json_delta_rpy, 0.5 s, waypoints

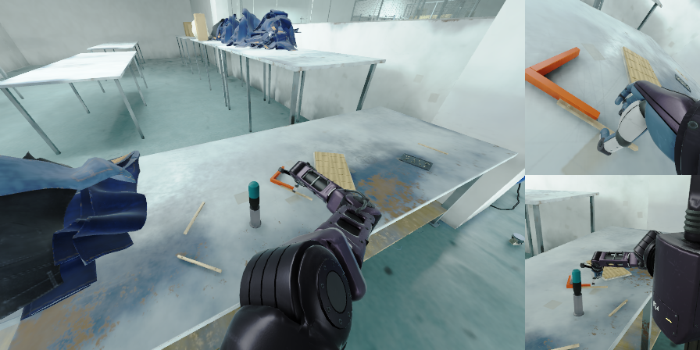R 129 -724 30, 13 -4 -99, -27 -96 1, 31, tips 13 9 93, 13 69 93, 6 37 62, -8 34 55, -18 33 50. Base. Head -70 39. Camera 77 -85 609, 26 -73 -63, -94 -33 0

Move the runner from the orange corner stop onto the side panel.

{"arm": {"position": {"x": 0.8, "y": 11.3, "z": -4.2}, "rotation": {"roll": -0.9, "pitch": -5.1, "yaw": -1.0}, "grip": 0.11, "thumb": {"thumb_x": 1.1, "thumb_y": 15.1, "thumb_z": -2.9}, "index": {"index_x": 2.2, "index_y": -15.2, "index_z": -0.8}, "middle": {"middle_x": 0.0, "middle_y": 0.0, "middle_z": 0.1}, "ring": {"ring_x": 0.0, "ring_y": 0.0, "ring_z": -0.5}, "little": {"little_x": 0.5, "little_y": -0.1, "little_z": -0.5}}, "base": {"forward": 0.3, "left": 0.4, "turn_left": 0.0}, "head": {"pan": 0.1, "tilt": 0.0}}
